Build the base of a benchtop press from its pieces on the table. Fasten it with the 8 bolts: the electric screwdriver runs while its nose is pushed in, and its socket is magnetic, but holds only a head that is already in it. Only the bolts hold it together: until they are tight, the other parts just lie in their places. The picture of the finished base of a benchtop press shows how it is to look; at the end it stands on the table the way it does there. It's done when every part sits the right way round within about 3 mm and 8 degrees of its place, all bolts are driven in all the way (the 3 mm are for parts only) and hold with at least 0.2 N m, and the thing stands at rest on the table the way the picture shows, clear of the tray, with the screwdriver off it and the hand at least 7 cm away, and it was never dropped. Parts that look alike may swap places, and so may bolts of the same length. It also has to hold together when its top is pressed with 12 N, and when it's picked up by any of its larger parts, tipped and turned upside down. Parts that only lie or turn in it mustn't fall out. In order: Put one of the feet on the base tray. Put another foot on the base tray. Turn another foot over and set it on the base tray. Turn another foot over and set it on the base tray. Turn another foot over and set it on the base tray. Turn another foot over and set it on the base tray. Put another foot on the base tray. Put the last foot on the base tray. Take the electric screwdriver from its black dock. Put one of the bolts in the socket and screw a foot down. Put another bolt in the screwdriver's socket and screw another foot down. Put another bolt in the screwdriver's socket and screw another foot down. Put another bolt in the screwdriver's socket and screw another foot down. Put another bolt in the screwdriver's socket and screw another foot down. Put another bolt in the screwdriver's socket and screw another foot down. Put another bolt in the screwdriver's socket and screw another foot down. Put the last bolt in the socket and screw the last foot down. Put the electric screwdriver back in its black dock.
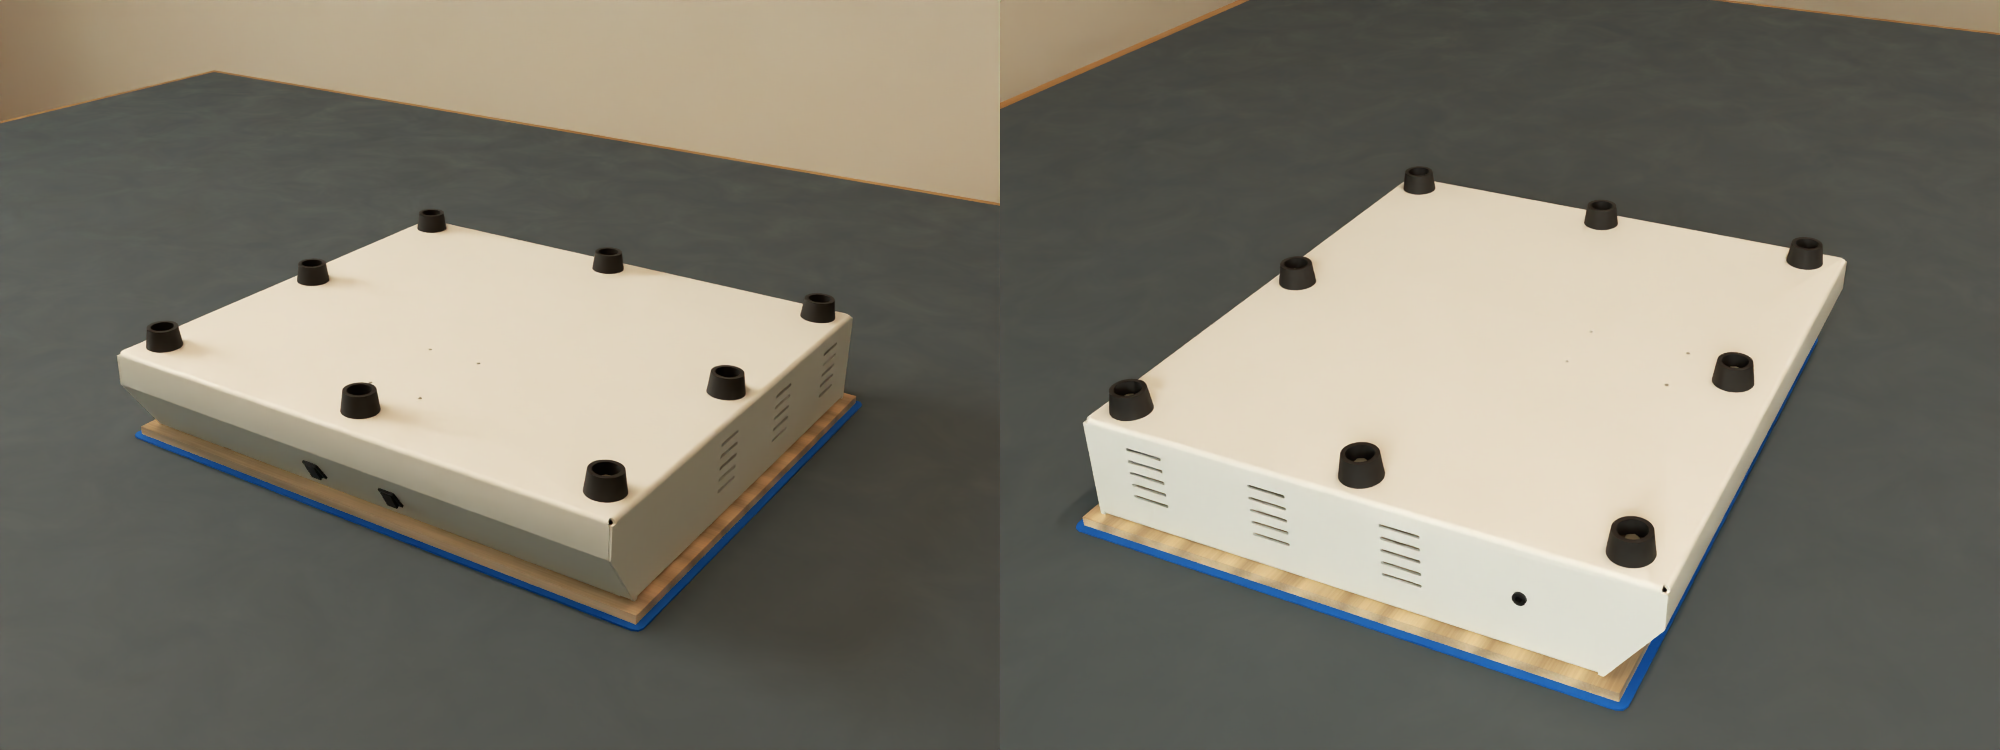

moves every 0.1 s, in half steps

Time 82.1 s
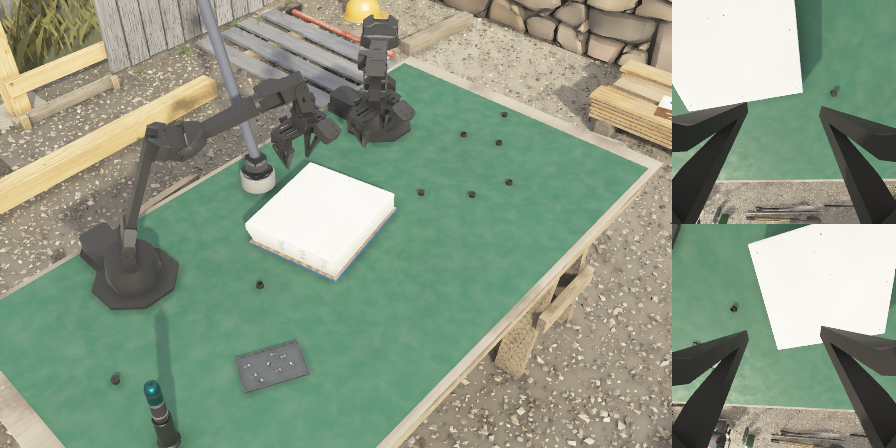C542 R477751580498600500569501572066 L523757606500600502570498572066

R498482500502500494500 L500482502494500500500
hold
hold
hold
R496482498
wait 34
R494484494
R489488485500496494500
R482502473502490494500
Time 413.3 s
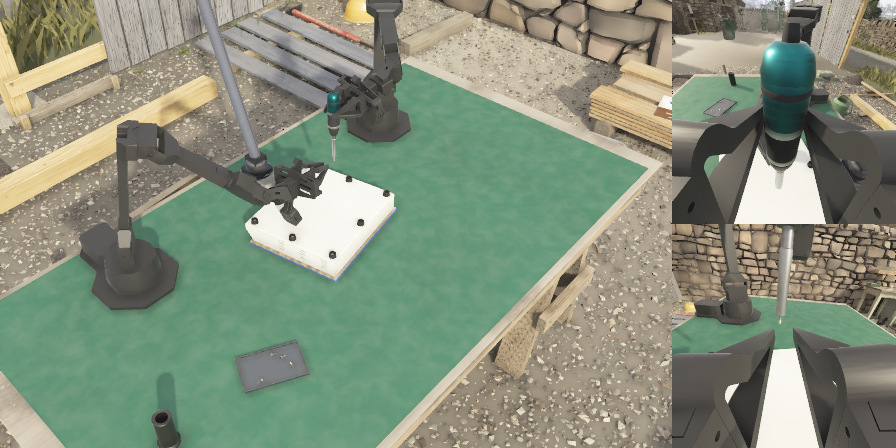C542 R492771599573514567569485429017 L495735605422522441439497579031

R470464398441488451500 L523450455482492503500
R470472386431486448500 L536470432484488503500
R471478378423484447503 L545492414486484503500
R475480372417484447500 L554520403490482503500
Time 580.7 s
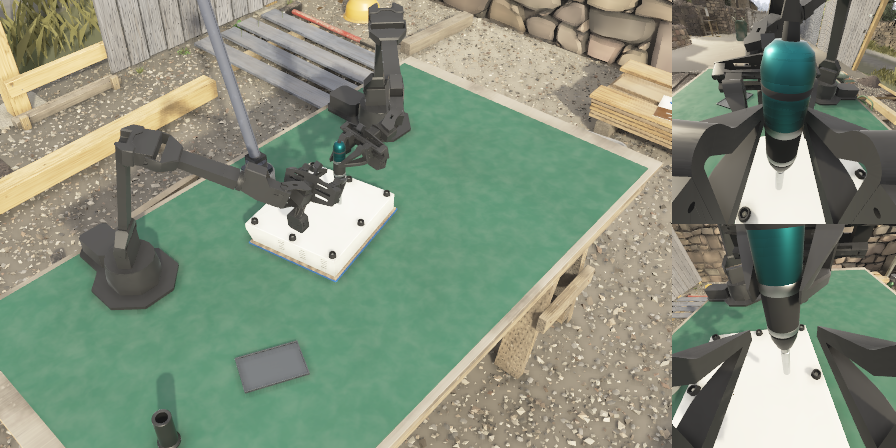C542 R501765585561534572576503435060 L499757584427522435433498574030

R536474544504500494460
R526474534502500494460
R519476523502500494460
R513476515502500494460
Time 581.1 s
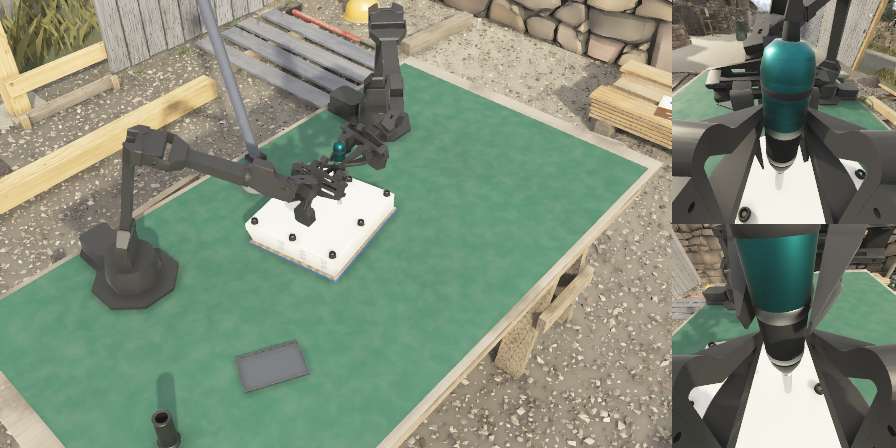C542 R504765589561534572576503435033 L499757584427522435433498574030

R510476509502500496462
hold
L502468496492498504500
hold
hold
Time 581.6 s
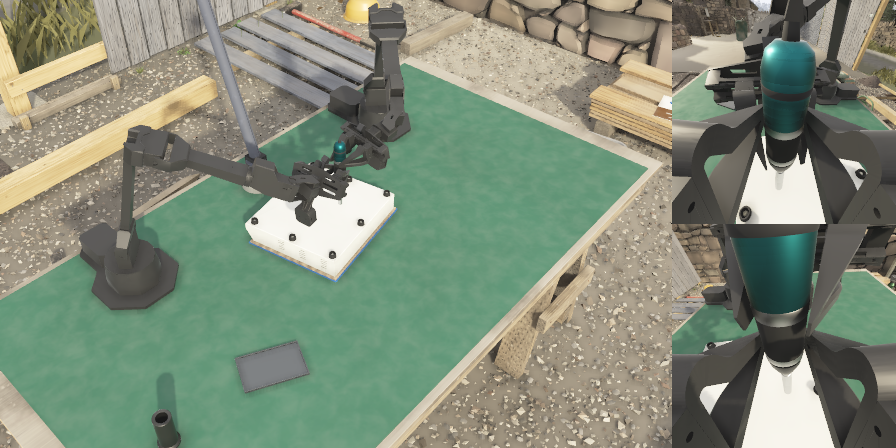C542 R505765589561534572576503435031 L499757584427522435433498574030

L500468496
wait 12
L500468496494498504525
R506474506 L500470496
R508470500502502494500 L502474496
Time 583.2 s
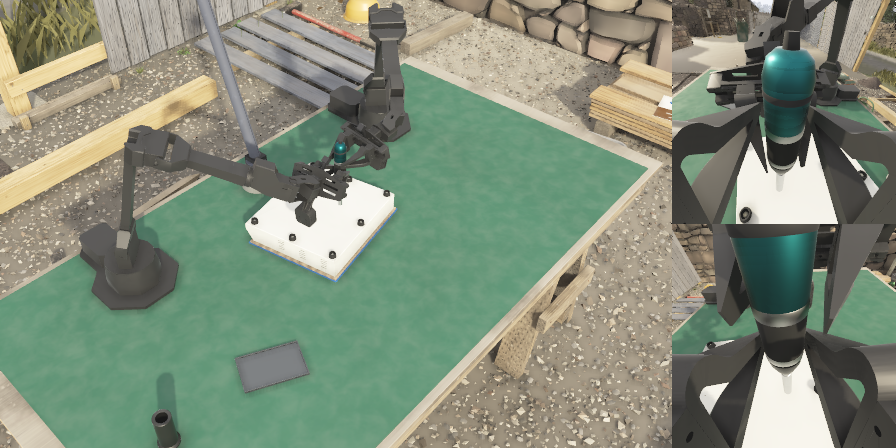C542 R505766589561534572576503435031 L499756583427521435433498574047

R508464498502502492500 L502478498
R508462498 L502480498496500500500
R508460498 L502482498
hold
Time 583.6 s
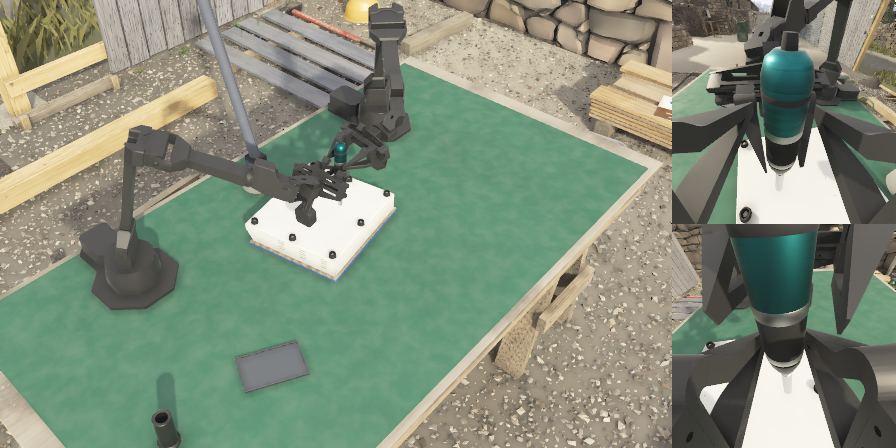C542 R505766589561534572575503434031 L499756583427522435433498574055

R508462496 L506478502494500500500
L509472511
L521472519492500500500
R508462496 L534472530
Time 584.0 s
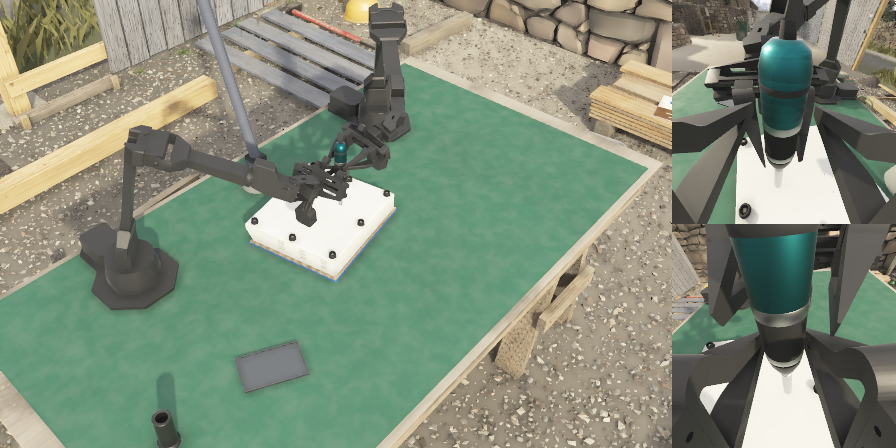C542 R505766589561534572575503434031 L500757585427522435433498574055

R502458494503500490500 L548466541
R492454492 L557468549
R485452479503502490500 L563470556
R476452465503506490500 L565472562494500498478
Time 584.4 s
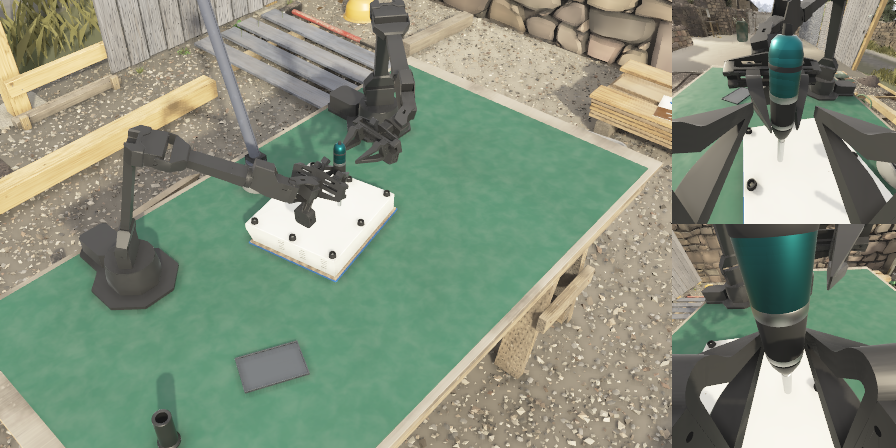C542 R504766588560535572576504435031 L509757591427522435433498574055

R463450442502512492500 L570474570
R454452421502518492500 L575474582494502498500
R444454399502524494500 L583476593
R437456382502528494500 L586478599
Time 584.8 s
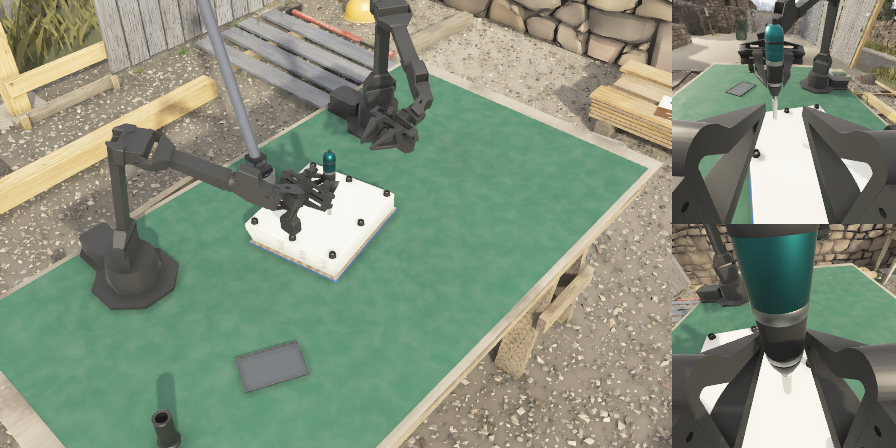C542 R497765576566535566569504428031 L521757603427522436434498575033

R429458372502534494500 L579480595
R425460368502536494500 L565482586494498500500
R423462367500538494500 L546484569
R423464369500540492500 L529484548
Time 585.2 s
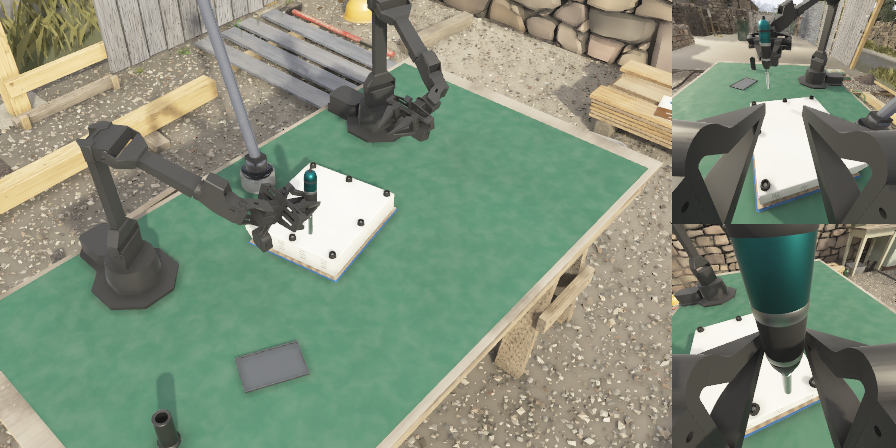C542 R485764555577536552554505416031 L531757616427522435433498574033

R423466369498542492500 L514484529494500498500
R423468367499544490500
R424470365499546490500
R424472363497546490500
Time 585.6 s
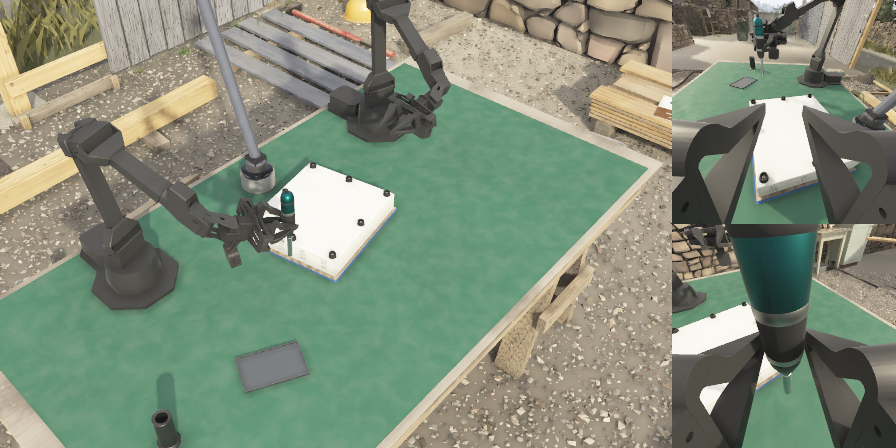C542 R473763534588535533533504406031 L532757618427522435433498574033

R424474365497548490500
R423474369497548490500
R423474371496548492500
R423474369494548492500
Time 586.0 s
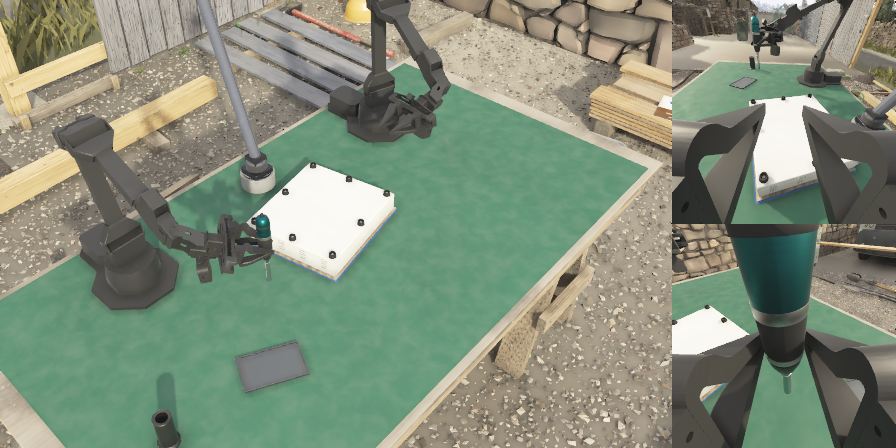C542 R461762513594534509508503400031 L532757618427522435433498574033

R426472366494548492500
R426470362494548492500
R426470362494546494500
R422470363494546494500
